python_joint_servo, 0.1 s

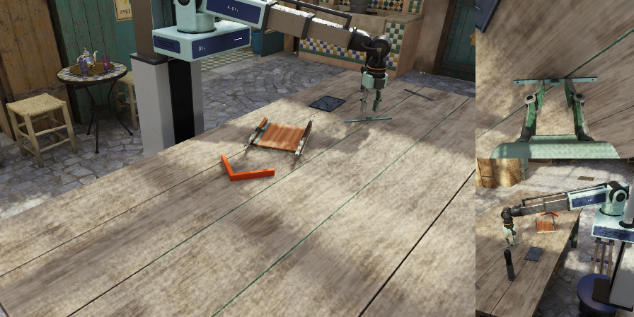R joints -21 79 134 134 0 -79 58, 716 252 45, 0 0 -100, 61 80 0, 36. Torso joints 680. Base. Camera 1288 -1081 610, -59 63 -50, 73 68 0
arm.servo_j([-0.362, 1.381, 0.134, 0.134, -0.003, -1.381, 1.013])
arm.gripper.move(0.036)
torso.move(0.680)
base.move(0.000, 0.000, 0.000)

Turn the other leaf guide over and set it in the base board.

arm.servo_j([-0.362, 1.372, 0.134, 0.134, -0.003, -1.373, 1.012])
